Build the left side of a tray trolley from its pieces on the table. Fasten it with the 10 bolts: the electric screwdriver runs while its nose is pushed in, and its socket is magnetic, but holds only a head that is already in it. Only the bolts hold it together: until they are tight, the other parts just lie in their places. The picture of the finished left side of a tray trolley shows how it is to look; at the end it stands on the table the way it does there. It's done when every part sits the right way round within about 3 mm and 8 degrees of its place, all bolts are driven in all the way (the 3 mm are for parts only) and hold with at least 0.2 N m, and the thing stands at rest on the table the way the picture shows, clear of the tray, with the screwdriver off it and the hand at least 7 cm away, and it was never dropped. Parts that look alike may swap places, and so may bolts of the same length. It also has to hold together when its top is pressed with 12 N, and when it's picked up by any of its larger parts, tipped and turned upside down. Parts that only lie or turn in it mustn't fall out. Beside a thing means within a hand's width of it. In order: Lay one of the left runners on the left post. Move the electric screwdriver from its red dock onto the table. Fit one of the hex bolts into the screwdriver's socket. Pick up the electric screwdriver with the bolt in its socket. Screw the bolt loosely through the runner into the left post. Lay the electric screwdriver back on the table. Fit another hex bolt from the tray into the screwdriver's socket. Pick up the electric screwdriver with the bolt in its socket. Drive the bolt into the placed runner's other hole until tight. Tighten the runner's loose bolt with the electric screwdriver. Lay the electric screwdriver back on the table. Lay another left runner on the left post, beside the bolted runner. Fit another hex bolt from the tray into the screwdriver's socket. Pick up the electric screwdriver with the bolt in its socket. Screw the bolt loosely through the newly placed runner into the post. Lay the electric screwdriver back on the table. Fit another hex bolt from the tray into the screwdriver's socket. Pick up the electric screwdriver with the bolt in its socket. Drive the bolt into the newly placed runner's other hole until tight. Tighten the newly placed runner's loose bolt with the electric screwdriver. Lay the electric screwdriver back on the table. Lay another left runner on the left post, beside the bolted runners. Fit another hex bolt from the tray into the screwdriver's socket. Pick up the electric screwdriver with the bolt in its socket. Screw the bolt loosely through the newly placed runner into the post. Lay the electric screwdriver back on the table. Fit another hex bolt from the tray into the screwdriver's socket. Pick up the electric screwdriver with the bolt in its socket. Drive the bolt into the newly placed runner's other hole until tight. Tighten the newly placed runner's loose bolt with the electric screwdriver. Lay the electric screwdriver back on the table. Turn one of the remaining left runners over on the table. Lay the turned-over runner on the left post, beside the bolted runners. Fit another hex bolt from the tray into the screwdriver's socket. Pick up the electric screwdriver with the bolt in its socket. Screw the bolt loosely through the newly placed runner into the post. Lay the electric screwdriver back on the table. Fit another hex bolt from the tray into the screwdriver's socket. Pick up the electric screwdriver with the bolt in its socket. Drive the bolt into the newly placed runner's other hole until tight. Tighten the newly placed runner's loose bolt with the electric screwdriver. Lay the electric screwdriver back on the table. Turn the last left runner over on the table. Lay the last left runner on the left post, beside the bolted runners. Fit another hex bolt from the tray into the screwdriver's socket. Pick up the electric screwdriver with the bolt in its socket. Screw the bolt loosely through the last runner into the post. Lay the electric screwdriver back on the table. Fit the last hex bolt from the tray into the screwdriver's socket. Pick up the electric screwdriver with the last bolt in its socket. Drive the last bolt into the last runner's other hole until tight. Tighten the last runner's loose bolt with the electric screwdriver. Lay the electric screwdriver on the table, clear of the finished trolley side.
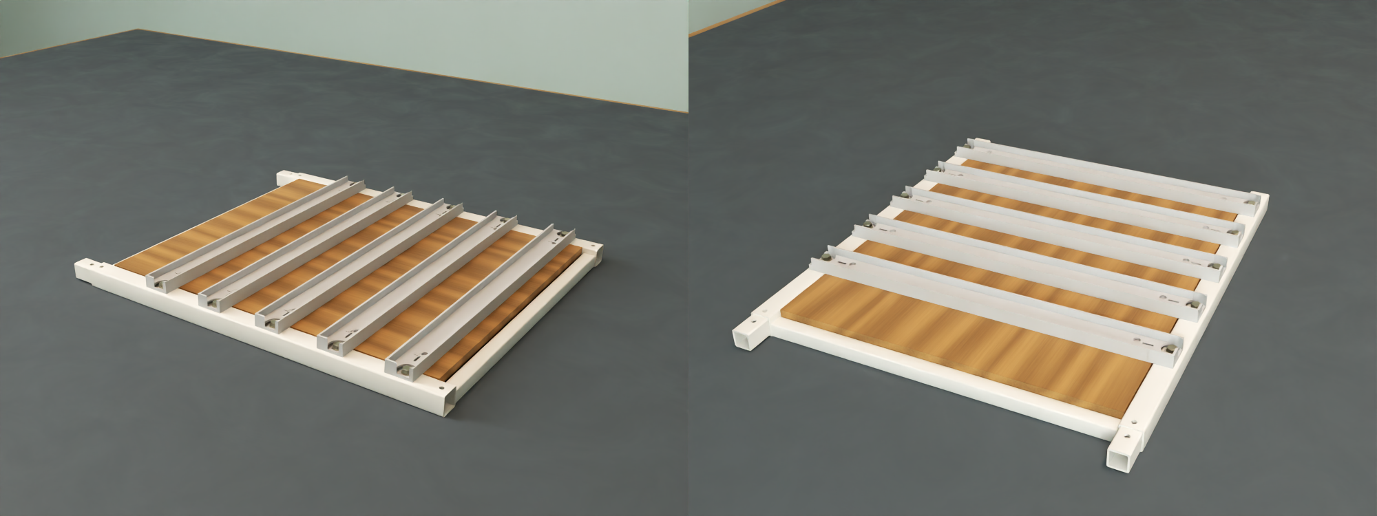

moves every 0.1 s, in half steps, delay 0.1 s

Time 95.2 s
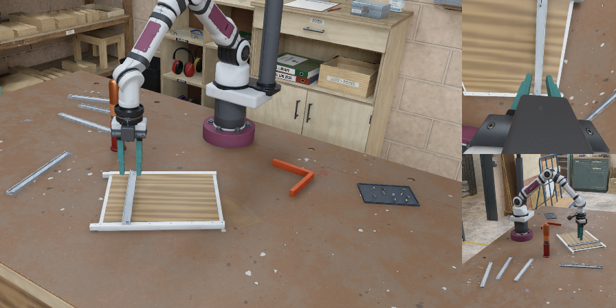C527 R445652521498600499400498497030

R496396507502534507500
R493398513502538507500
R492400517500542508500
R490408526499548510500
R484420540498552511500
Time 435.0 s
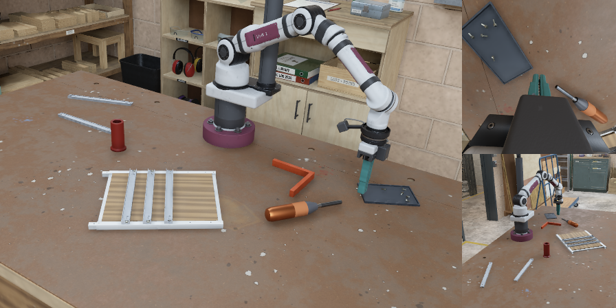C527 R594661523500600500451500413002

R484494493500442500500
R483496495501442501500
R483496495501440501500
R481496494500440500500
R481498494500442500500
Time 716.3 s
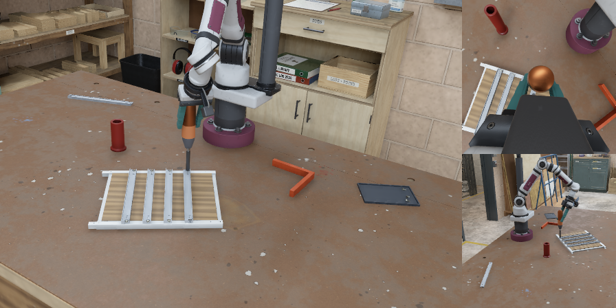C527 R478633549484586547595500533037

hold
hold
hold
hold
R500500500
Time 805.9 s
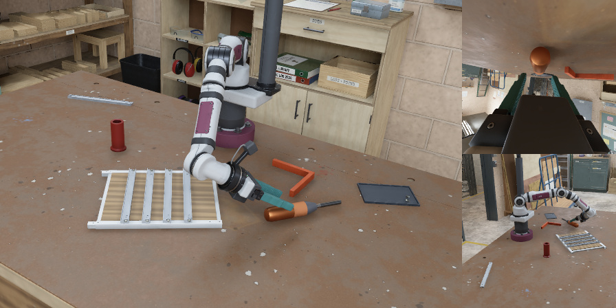C527 R537658501582552525468506594054

R395494481485512505500
R393498488485512508500
R391498494483512509500
R390500498483512509500
R391502502485512510500
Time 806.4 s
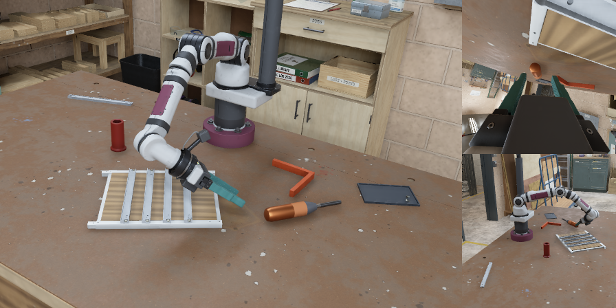C527 R508657499581559506478519596054

R391502508485514513500
R393502512485514513490
R393502518485512513500
R395504522486512515500
R396504529486512517500
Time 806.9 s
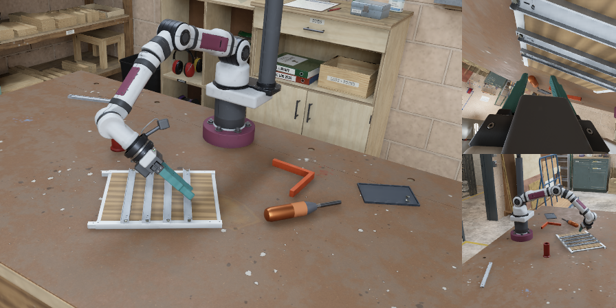C527 R480657502573567488488530594044

R397502535486512517500
R397502540489514517500
R400502546491514519500
R403502552492512520500
R404502556492510520500
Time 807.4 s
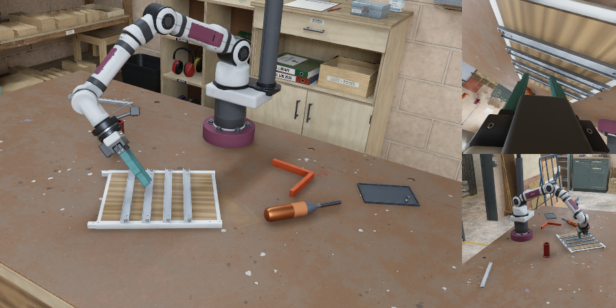C527 R453657514559575472494539592044

R406502560495510520500
R409502566497512521500
R412502571498512520500
R418504574501510520500
R422504578502510521500
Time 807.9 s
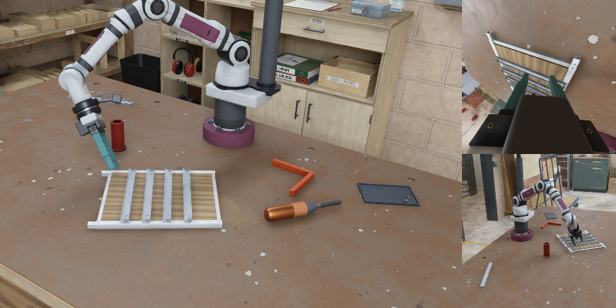C527 R429657532542583463496542591044

R427504582502510521500
R429500585504510520500
R434500589505510518500
R440500594506510517500
R444500595509510517500
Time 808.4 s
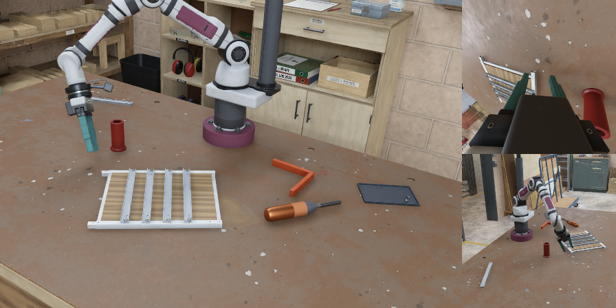C527 R410657555524589462498540592044

R448500599509508517500
R454500602510508515500
R460498605512508514500
R466498607513508512500
R473498611515508511500
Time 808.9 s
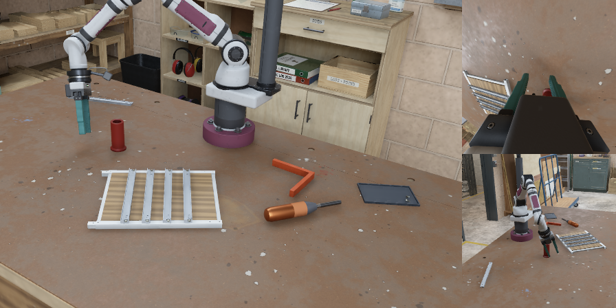C527 R399657583509594468501532595044

R477498613513508509500
R483498612514508508500
R488498612514508508500
R497498612514506505500
R501498613516506504500
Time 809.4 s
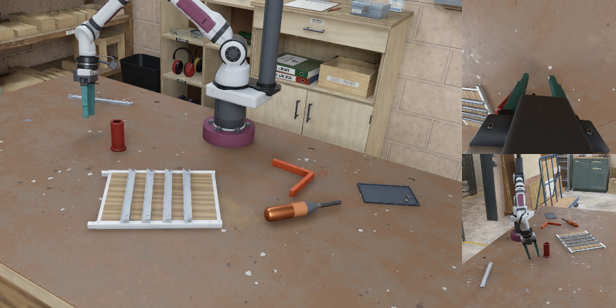C527 R395656612500598478505522597044

R510498613514506502500
R515498610514506502500
R521498610514506499500
R525498611514506499500
R531498608514506499500
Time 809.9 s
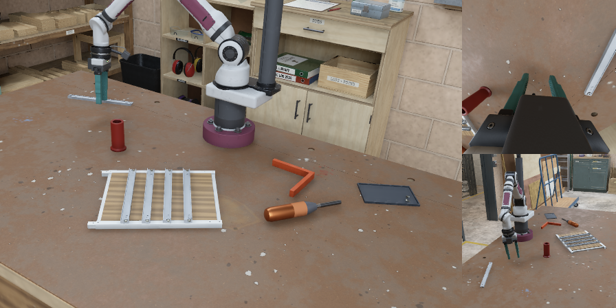C527 R400655642497599489511511599044

R536498605513506498500
R542498599511506497500
R544500590510504495500
R539504575510502495500
R532508557508502497500
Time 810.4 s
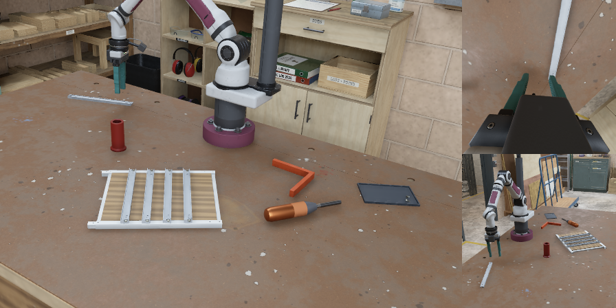C527 R410655667499600497515503599044

R521510536506502497500
R509512517
R503510506
hold
hold
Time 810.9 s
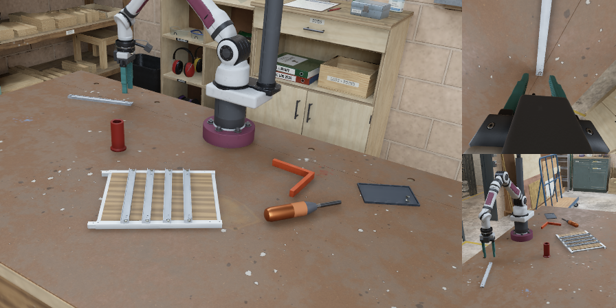C527 R413657671500600499516501599044

hold
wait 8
R500500500500500500497
R500508500500500500509
R503520500500500500497
R506532500
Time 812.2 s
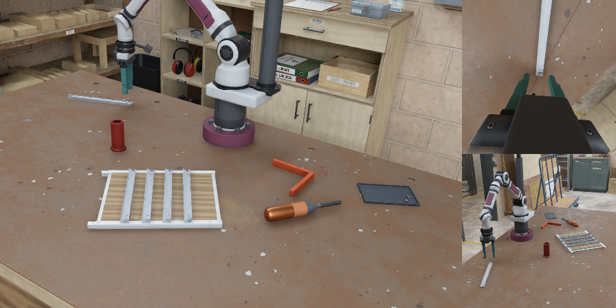C527 R413659671500600499516501599043

R506538500
R504538501
R503536500501500501497
R503530500
R501522501500500500497
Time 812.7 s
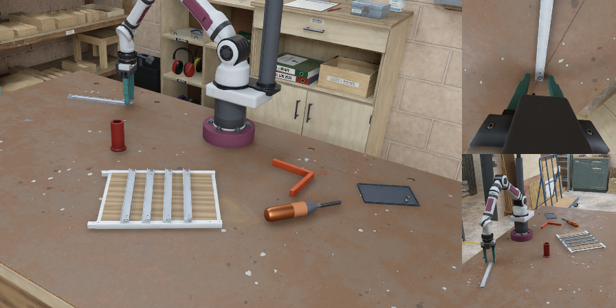C527 R414669672500600500516500599037

R501512501
R500506500500500500497
hold
R499502499
R500500500500500500497
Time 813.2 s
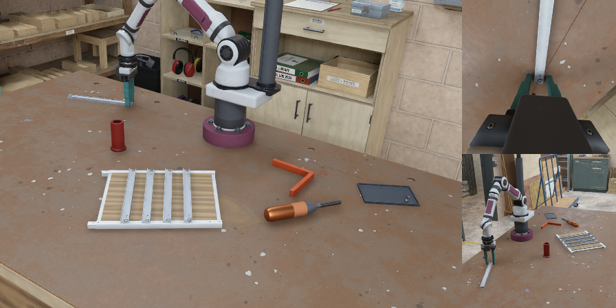C527 R414671672500600500516500599031

R500500500
R500500500500500500497
hold
R500500500500500500497
hold
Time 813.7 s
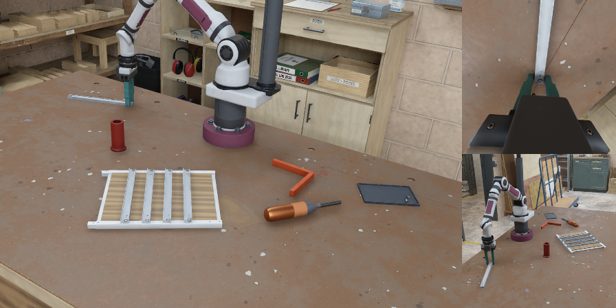C527 R414671672500600500516500599022

R500500500500500500497
hold
R500500500500500500497
hold
hold
R500500500500500500496
R500500500500500500509
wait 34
R500492500
R500480500
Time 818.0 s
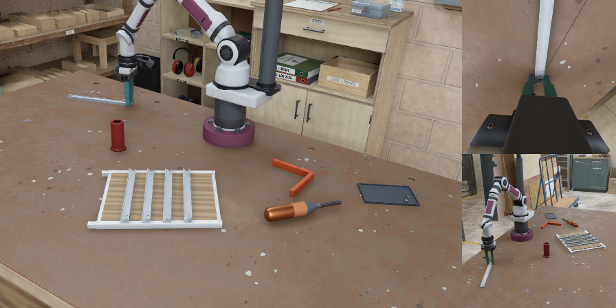C527 R414670672500600500516500599019

R500464500499502501500
R500448497496504504500
R497426497495508509500
R497406497490512510500
R498396493486516512500
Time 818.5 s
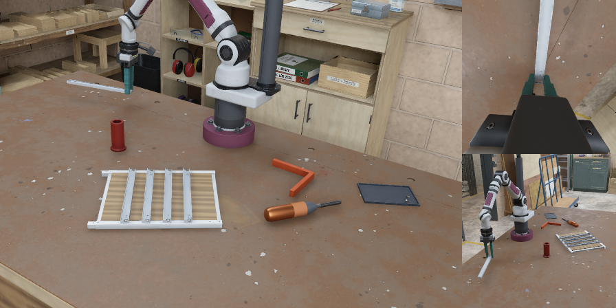C527 R414654671494600496521505598019

R495394490484518515500
R494394489481520515500
R492392488475522515500
R492394482472522515500
R491398475469524515500
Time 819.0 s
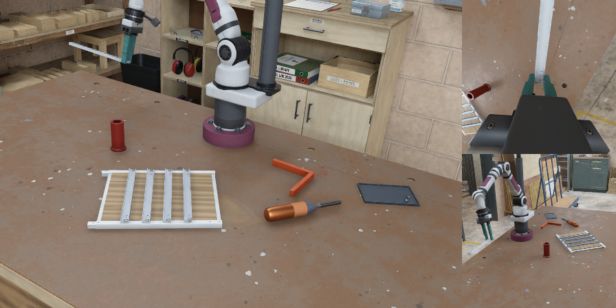C527 R412625668477596481537526589019

R490402466465526514500
R489406457459526511500
R487424441454526509500
R483442427449526507500
R483464419445524503500
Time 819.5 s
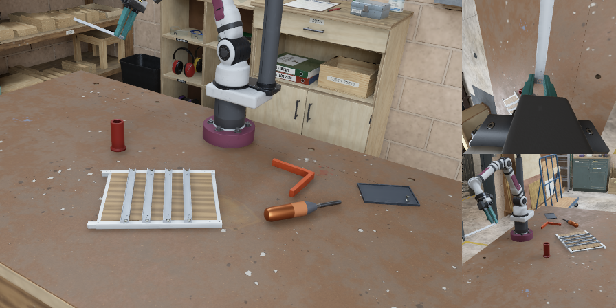C527 R409603654461581456552559562019

R483480416443522499500
R484488414440518494500
R486492416440516491500
R486492416440514488500
R487492417441510484500
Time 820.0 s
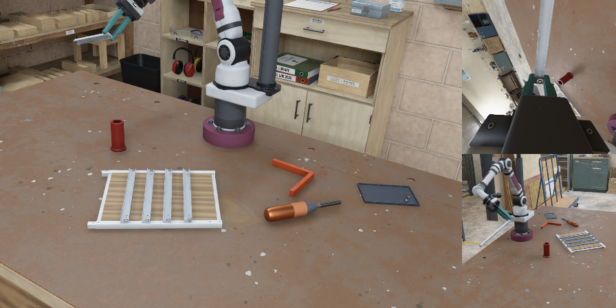C527 R405599632455553428564576516019

R489492418440506480500
R489490421440502477500
R489490421442498474500
R492490421445496474500
R493492422445494471500
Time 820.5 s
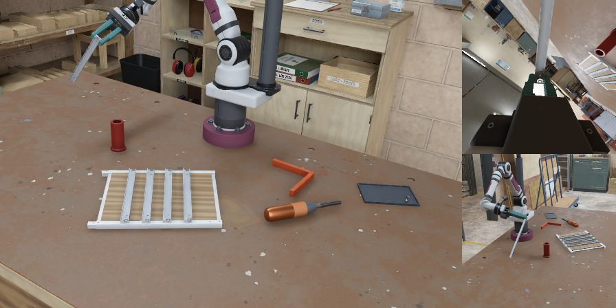C527 R402597610462519409579558479019

R493492425447490469500
R490496425449486466500
R490502425454484468500
R490518431455484469500
R492534438459482470500
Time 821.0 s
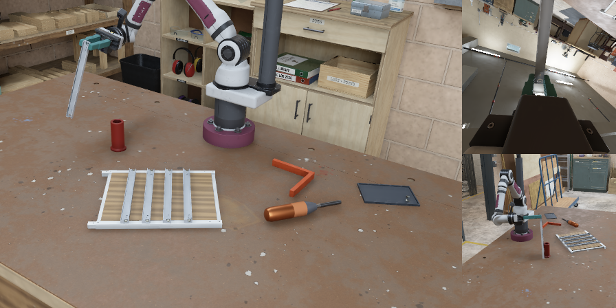C527 R400597590475486404594521472019

R493552455467484474500
R496562472477488481500
R499562486485492486500
R501554496493496490500
R503540508503498494500
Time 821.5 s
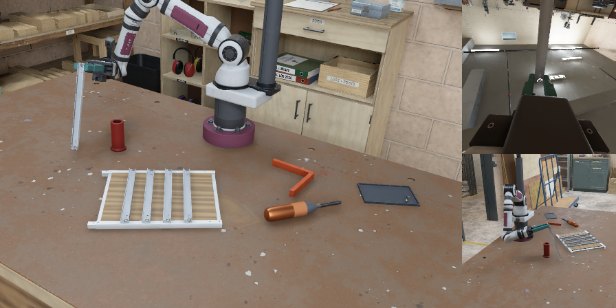C527 R399611583481470407598500480019

R505526524514500497500
R509524541530500495500
R512528552542500493500
R511532556549500491500
R509534555553498490500
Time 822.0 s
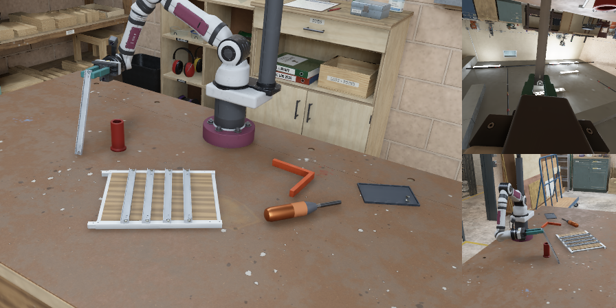C527 R401619594480498402598500480019

R509536552558498488500
R509538546560500488500
R509540544560500488500
R510542542560500488500
R510544539560500488500
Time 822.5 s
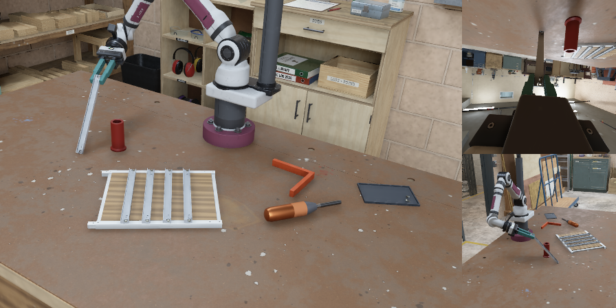C527 R404629607483550415598500481019

R508546538560500488500
R507548537560498488500
R507552534562498489500
R507554531559500489500
R507556531559500489500
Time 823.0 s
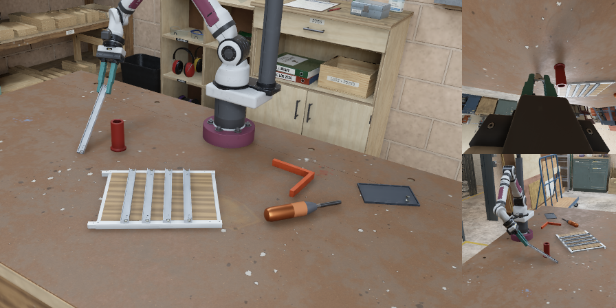C527 R406642617491588454598500481019

R507562528556500489500
R507564525552500491500
R505568521544498491500
R503570517537498493500
R502566513525500496500
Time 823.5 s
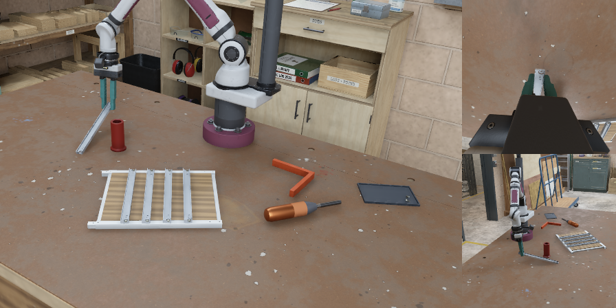C527 R407660624499600494598500481019

R503558508513500498500
R503542503
R503528500
R503518500
R500512500501500499517
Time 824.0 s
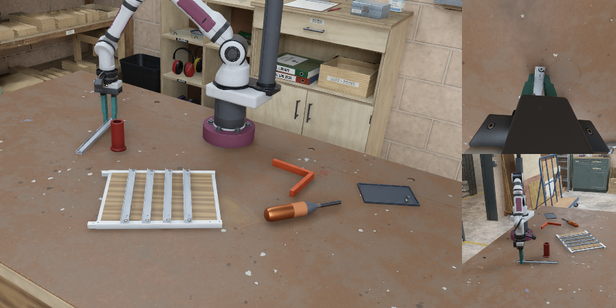C527 R407670625500600500598500481019

hold
R500502500
hold
hold
hold
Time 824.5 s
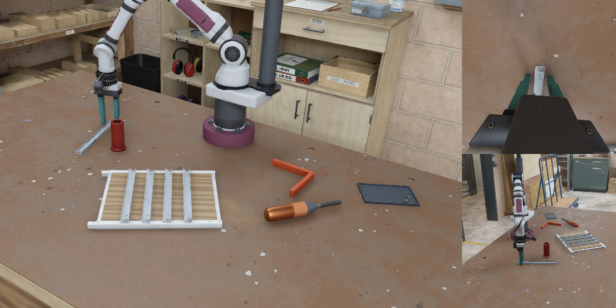C527 R407671625501600501598500481036

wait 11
R500494500
R501486499
R500476492
R496466480500500500508
R490464455
R485470428
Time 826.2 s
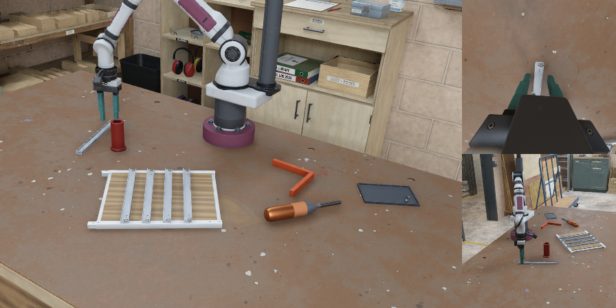C527 R407665622500600501598500481036

R483474416
R483474413
R484472417499500501500
R484472423
R486480435
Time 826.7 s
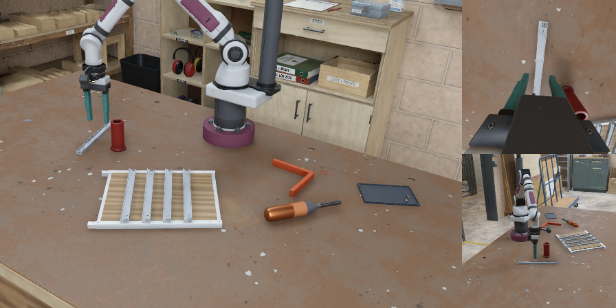C527 R403657600500600501598500481044

R490494452
R493506472
R498512487
R500510497
hold
